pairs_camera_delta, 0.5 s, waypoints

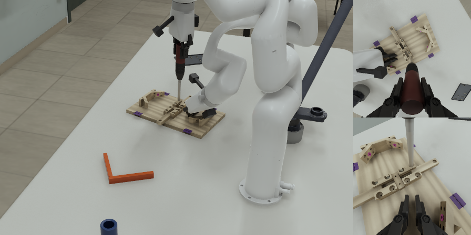R 57 -25 1718, -37 29 88, 87 -22 44, 11. L 15 -236 1686, -4 85 53, -50 -47 73, 34. Camera 896, 4 -86 -51

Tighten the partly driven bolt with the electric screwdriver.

R: position x=+0 y=+3 z=+4 rotation rx=-0.1 ry=+0.0 rz=+0.0 grip=-1 | L: position x=+0 y=-16 z=-11 rotation rx=-0.4 ry=+0.0 rz=+0.1 grip=-34
